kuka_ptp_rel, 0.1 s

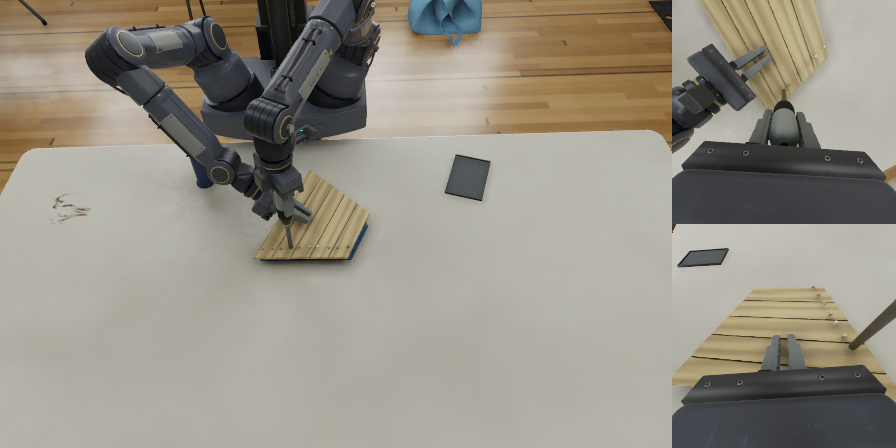R joints 6 60 19 107 88 17 18, 473 68 48, 21 79 -57, 97 -25 0, 10. L joints -22 50 1 66 -20 73 -25, 561 37 190, 0 0 -100, 82 58 0, 33. Torso joints 478. Base. Camera 1290 173 1011, -63 -2 -77, 1 100 -4

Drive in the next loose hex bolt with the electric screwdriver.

L: GRIP(23.1)
